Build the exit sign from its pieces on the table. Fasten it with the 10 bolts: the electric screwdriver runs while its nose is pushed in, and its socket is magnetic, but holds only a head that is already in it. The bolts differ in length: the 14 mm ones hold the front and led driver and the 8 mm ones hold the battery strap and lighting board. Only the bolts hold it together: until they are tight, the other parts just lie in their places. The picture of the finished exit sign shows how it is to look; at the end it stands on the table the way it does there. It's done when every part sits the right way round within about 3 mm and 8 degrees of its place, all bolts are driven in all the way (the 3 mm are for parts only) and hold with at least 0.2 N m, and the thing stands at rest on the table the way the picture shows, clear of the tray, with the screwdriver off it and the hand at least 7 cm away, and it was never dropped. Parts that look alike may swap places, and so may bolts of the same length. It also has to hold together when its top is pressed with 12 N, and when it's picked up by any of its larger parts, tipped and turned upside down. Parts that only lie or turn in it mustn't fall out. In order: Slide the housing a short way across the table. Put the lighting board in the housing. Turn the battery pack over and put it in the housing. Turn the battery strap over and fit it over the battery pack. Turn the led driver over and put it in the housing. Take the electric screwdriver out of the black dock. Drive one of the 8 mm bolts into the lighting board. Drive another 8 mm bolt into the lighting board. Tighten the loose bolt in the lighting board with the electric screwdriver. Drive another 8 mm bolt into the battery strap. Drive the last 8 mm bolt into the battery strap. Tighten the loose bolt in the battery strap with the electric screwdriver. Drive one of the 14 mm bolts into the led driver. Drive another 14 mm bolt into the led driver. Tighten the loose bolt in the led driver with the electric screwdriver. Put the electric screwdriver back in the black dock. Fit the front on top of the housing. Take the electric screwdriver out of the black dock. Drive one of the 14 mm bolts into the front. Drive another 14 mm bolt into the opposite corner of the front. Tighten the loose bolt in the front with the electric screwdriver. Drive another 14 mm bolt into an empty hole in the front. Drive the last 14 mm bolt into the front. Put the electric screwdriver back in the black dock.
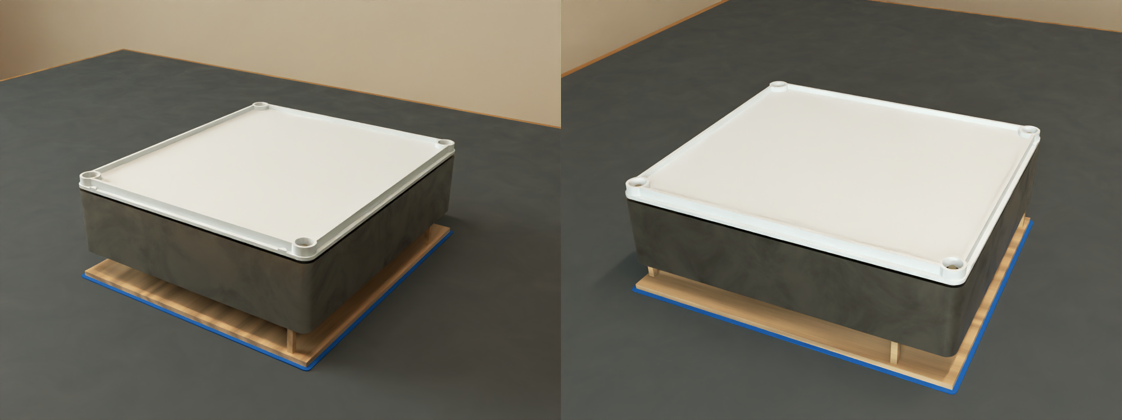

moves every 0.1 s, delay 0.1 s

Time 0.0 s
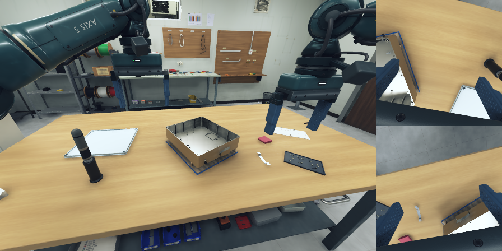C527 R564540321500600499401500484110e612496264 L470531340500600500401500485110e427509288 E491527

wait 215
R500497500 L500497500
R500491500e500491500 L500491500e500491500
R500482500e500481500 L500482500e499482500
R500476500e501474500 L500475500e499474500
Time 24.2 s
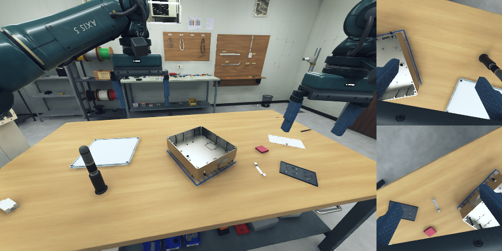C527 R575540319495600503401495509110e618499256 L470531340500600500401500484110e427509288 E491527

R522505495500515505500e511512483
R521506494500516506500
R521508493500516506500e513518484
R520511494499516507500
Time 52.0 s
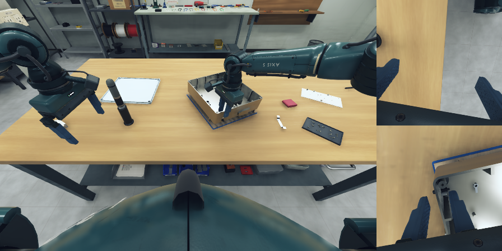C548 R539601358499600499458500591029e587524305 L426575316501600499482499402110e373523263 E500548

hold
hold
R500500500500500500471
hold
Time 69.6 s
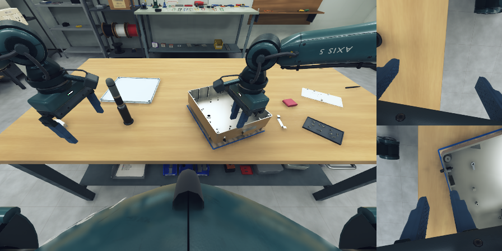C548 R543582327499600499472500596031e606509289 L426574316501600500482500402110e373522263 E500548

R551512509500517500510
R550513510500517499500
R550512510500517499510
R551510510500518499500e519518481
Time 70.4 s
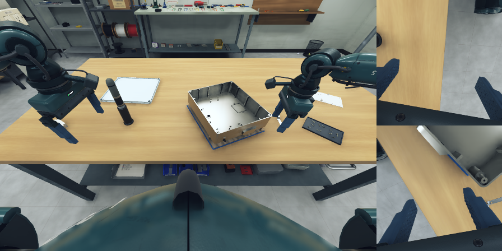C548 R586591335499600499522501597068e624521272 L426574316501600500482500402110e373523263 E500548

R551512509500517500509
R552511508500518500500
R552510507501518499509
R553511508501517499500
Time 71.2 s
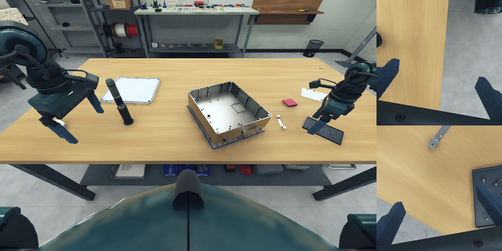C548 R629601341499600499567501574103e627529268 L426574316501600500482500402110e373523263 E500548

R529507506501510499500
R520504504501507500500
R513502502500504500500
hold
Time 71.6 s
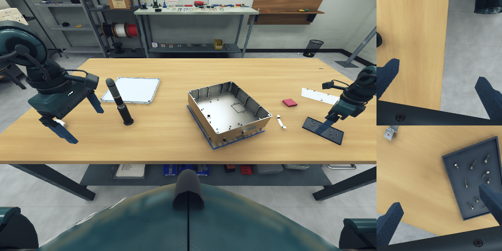C548 R642604344499600500577501563110e625531272 L426574316501600500482500402110e373523263 E500548

R501500501
hold
hold
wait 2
B500499500
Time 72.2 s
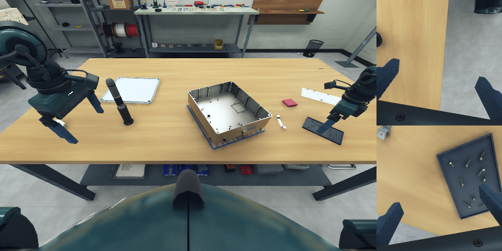C548 R644604344499600500578501562110e625532273 L426574316501600500482500402110e373523263 E500548

B501496502
B503490505
B504484507
B505479509
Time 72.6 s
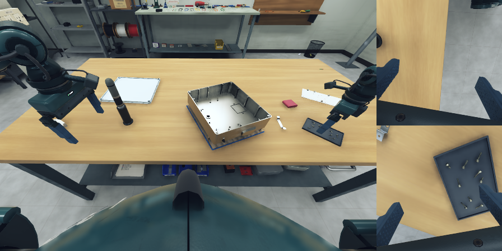C548 R644604344499600500578501562110e624532273 L426574316501600500482500402110e372523263 E500548

B506474512
B508470514
B509467515
B510465516
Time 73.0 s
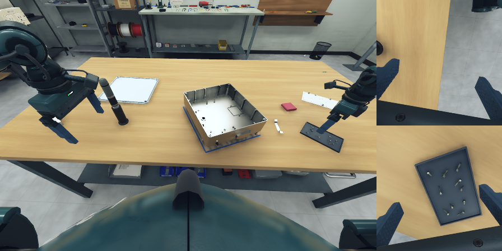C548 R644604344499600500578501562110e623532272 L426574316501600500482500402110e371523263 E500548

B510464517
B510463517
B509463517
B509464516
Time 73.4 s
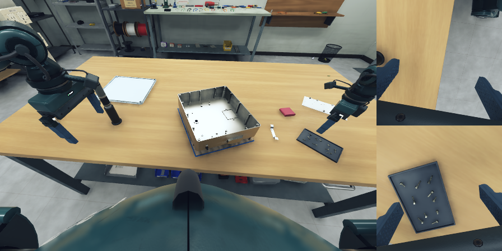C548 R644604344499600500578501562110e623532272 L426574316501600500482500402110e371523263 E500548

B509466515
B509469514
B507473513
B506477511
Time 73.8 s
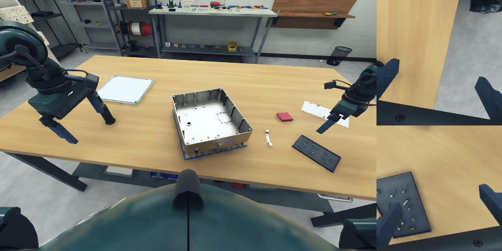C548 R644604344499600500578501562110e623532272 L426574316500600500482500402110e371523263 E500548

B505481509
B503487506
B502493503
B501497501
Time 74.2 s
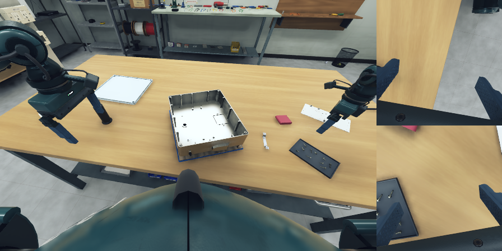C548 R643604344499600500578501562110e624532273 L426574316500600500482500402110e372522263 E500548

B500496502
B500491504
B501485507
B502479510
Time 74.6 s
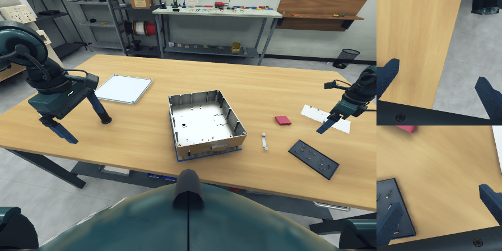C548 R644604344499600500578501562110e624532273 L426574316501600500482500402110e372523263 E500548

B502475512
B503471513
B503468515
B503465517
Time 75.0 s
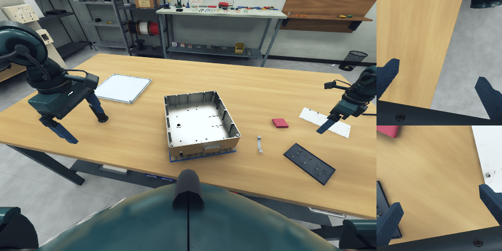C548 R644604344499600500578501562110e624532273 L426574316501600500482500402110e371523263 E500548

B503464517
B503463517
B503463518
B503463518
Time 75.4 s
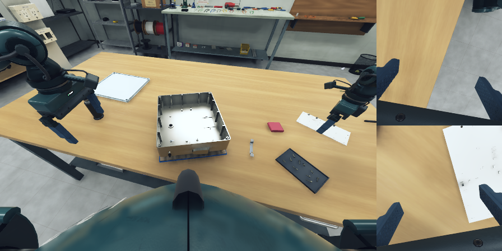C548 R644604344499600500578501562110e623532272 L426574316501600500482500402110e371523263 E500548

B504464517
B503466516
B503470514
B502474512
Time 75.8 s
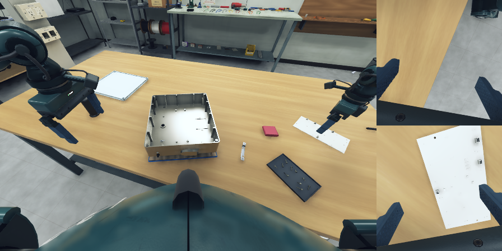C548 R644604344499600500578501562110e623532272 L426574316500600500482500402110e371523263 E500548

B502478511
B501482509
B501487506
B501493503
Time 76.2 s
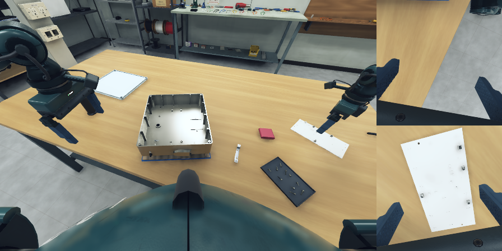C548 R644604344499600500578501562110e624532273 L426574316500600500482500402110e372523263 E500548

hold
hold
hold
hold
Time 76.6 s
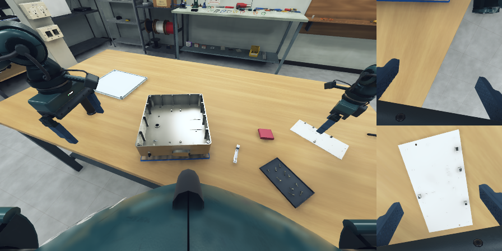C548 R644604344499600500578501562110e625532273 L426574316501600500482500402110e373523263 E500548

hold
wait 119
R501502499
R502507498
R503514496
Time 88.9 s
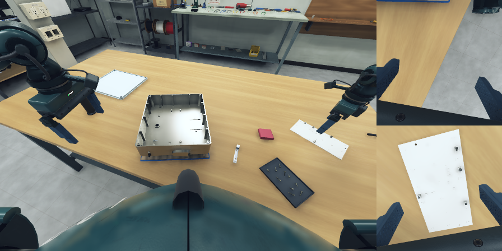C548 R644604344499600500578501562110e625532273 L426574316501600500482500402110e373523263 E500548

R503522494
R504524492
R504519493
R503511496501500499500
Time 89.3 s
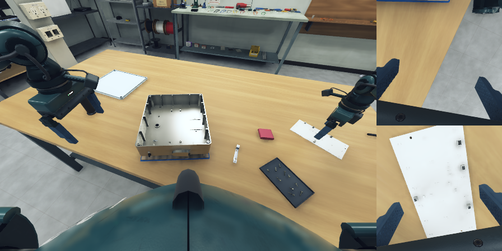C548 R645612341499600500578501562110e625535273 L426574316501600500482500402110e373523263 E500548

R502505499
R501501499500500500500
hold
R500500500
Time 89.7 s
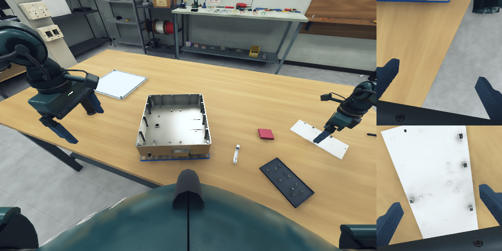C548 R646615340500600500578500562110e626536272 L426574316501600500482500402110e373523263 E500548

hold
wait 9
R500503501
R500506501
R500511502
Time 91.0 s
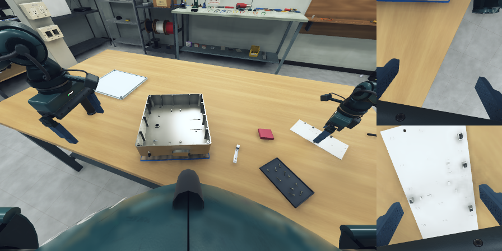C548 R646616340500600500578500562110e626536272 L426574316501600500482500402110e373523263 E500548

R500513502
R500512501
R500508500
hold
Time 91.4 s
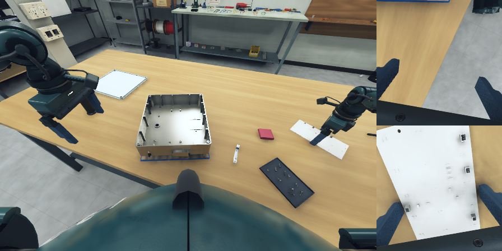C548 R646621341499600500578500562110e624538274 L426574316501600500482500402110e373523263 E500548

hold
R500502500500500500481
hold
hold
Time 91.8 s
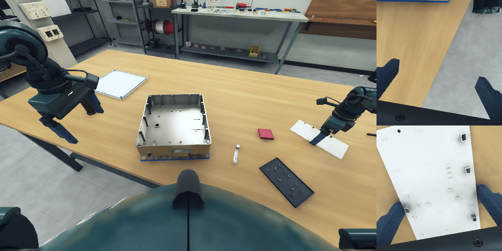C548 R646621341499600500578500562103e624538274 L426574316501600500482500402110e373523263 E500548

hold
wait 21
R500501500 L501500502500500499500
R500498500 L503499504500499496500
R500492500500499500500 L505497508500499492500
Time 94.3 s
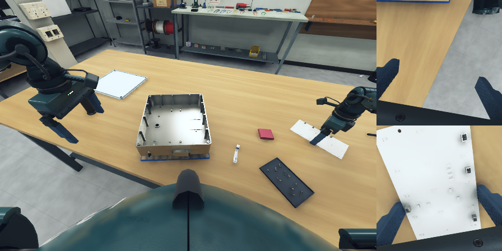C548 R646621341499600500578500562103e624538274 L426574316502600500483500402110e373523263 E500548

R499483500 L506495513500498488500
R497474499500497500500 L508493518499497483500
R494467499500493500500 L511491522499497478500
R490461499500489500500 L513490525499497474500
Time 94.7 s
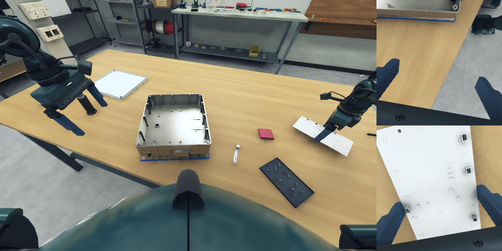C548 R645613341500600500576500565103e626536272 L430572322522598499486502401110e373524263 E500548

R486455500500486500500 L513489528499496472500
R481454501499483500500e502482493 L513488529498496472500
R476456503499480500500 L513487530498496472500
R470464503499479500500 L512486530498496472500
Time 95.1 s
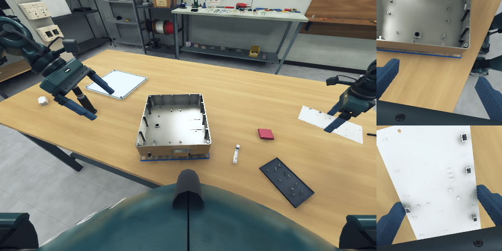C548 R638594341500600500560500580103e628529267 L435567334558581499493504400110e373527265 E500548

R465473503500479500500 L510486529498496473500
R459482503500479500500 L509487526498497476500
R453491503500479501500 L508489522498498479500e508507516
R448497502499479501500 L506491518498499484500
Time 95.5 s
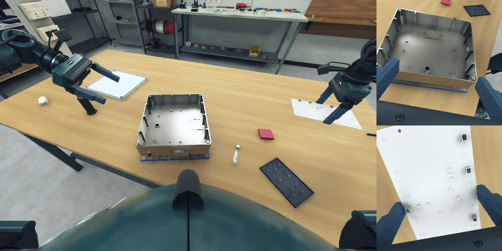C548 R623584342500600500532500595103e628525267 L439561346584555500499502400110e376531271 E500548

R446499502499479500500 L504494512499499489500
R446500502500479500500 L503497507499499493500
R444500503500479501500
R444501503500479501500e486493520
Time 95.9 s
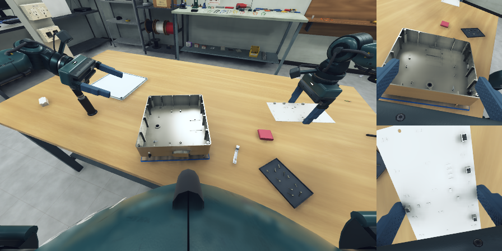C548 R600585343500600500502500600103e625524271 L441560350591542500500500400110e378534276 E500548

R445502503500479500500
R446500503500479500500
R446499504500479501500
R447499504500479501500
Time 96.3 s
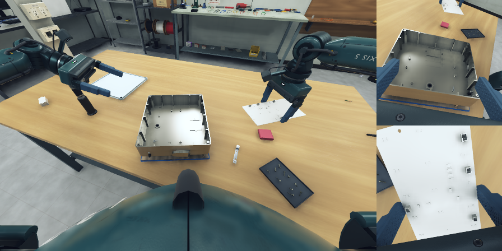C548 R577584344500600500471501596103e618521280 L441559350591542500500500400110e378534276 E500548

R447499504500479500500e473493525
R447499504500479500500 Le500498500
R446498504500479500500
R446499504500479501500
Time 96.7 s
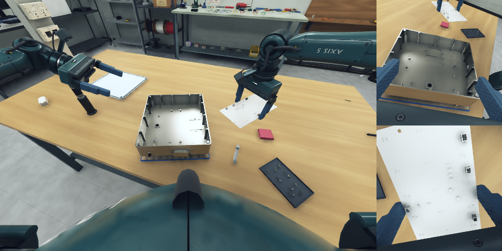C548 R555584346500600499443501582103e608518291 L441559350591542500500500400110e379535276 E500548

R447500504500479501500
R447499505500479500500
R448499505500479500500
R449500504500479500500
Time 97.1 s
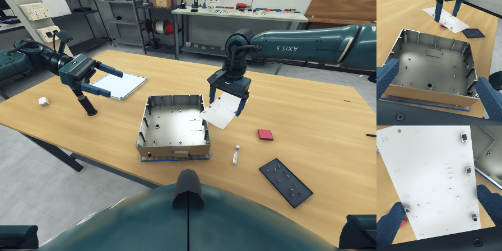C548 R532584348501600499421501561103e593518301 L441560350591542500500500400110e378534276 E500548

R449500504501479501500
R448501503501479501500
R445501503500479500500
R445504503500479500500
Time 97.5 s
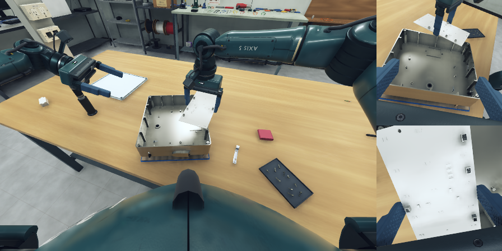C548 R510584349500600499406501534103e575520308 L441560350591542500500500400110e378534276 E500548

R451508503500480500500
R460512503501482501500
R470514503501485501500
R479513503501488500500
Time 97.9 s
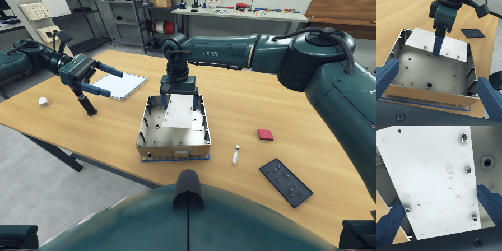C548 R491588350501600499400501507103e556525311 L441560350591542500500500400110e379534276 E500548

R487511502500492500500
R494508500500495500500
hold
R500501500
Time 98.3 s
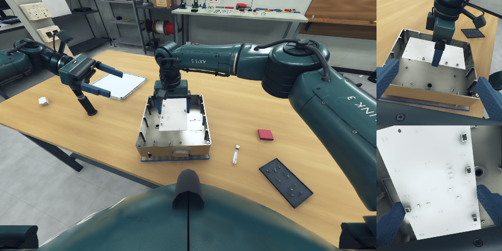C548 R486592351501600499400501496103e549528310 L441560350591542500500500400110e379534276 E500548

hold
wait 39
R500502500
R500506500
R500514500
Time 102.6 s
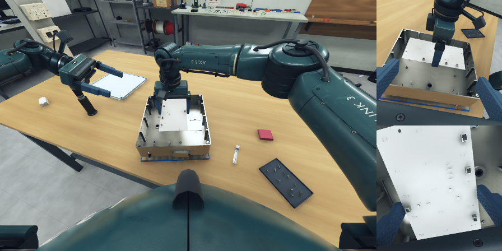C548 R486593351501600499400501496103e549529311 L441560350591542500500500400110e378534276 E500548

R500522500
R500527500
R500529500
R500527499
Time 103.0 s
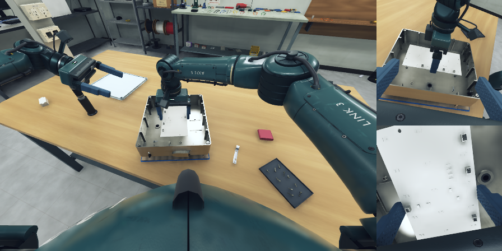C548 R486602351501600499400501496103e548533311 L441560350591542500500500400110e378534276 E500548

R500521499
R499514500
R499509500
R500505500
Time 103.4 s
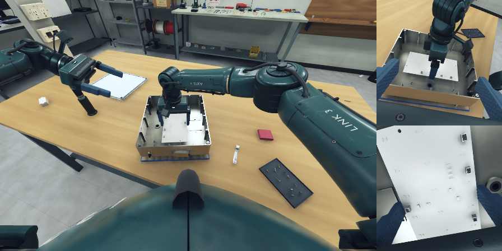C548 R486611350501600499400501496103e547538311 L441560350591542500500500400110e378534276 E500548

R500502500
R500501500
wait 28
R500502500500500500514
R500501501
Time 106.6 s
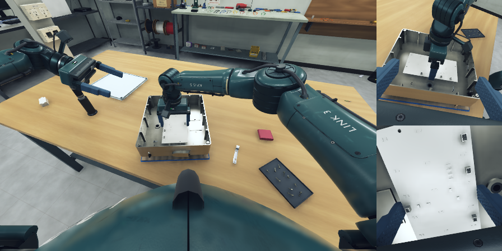C548 R486611351501600499400501496103e547539311 L441560350591542500500500400110e378534276 E500548

hold
hold
R500498500
R500495499
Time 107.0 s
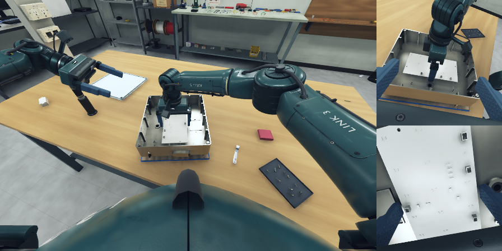C548 R486611351501600499400501496110e547539311 L441560350591542500500500400110e378534276 E500548

R501490499
R501481500
R500471500
R499461498
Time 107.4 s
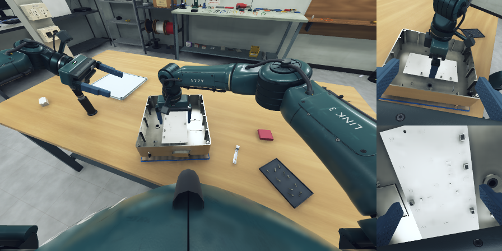C548 R486606351500600500400500496110e548537311 L441560350591542500500500400110e378534276 E500548

R499455498
R500455499
R501462500
R501472501
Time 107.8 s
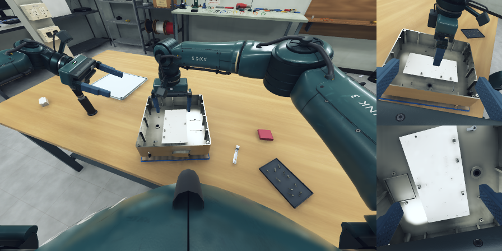C548 R486588350500600500400500496110e550527311 L441560350591542500500500400110e378534276 E500548

R500483501
R500492500
hold
hold
